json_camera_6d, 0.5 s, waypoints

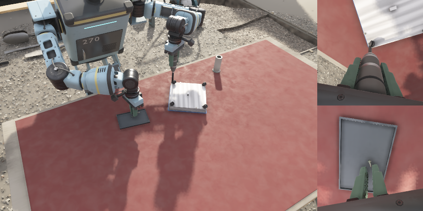R -121 36 1227, 0 72 70, -63 -54 56, 10. L 79 -226 1303, 0 72 69, -59 56 -59, 36. Base. Camera 909, 1 -72 -70
{"right": {"position": [-0.121, 0.036, 1.227], "rotation": [-0.781, 0.435, -0.449, -0.625, -0.545, 0.559], "gripper": 0.010}, "left": {"position": [0.079, -0.226, 1.303], "rotation": [0.808, 0.410, -0.424, -0.589, 0.555, -0.587], "gripper": 0.036}, "base": [0.000, 0.000, 0.000]}

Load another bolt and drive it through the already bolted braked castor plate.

{"right": {"position": [-0.121, 0.037, 1.226], "rotation": [-0.780, 0.436, -0.450, -0.626, -0.543, 0.559], "gripper": 0.010}, "left": {"position": [0.079, -0.224, 1.307], "rotation": [0.808, 0.407, -0.426, -0.589, 0.558, -0.584], "gripper": 0.001}, "base": [0.000, 0.000, 0.000]}
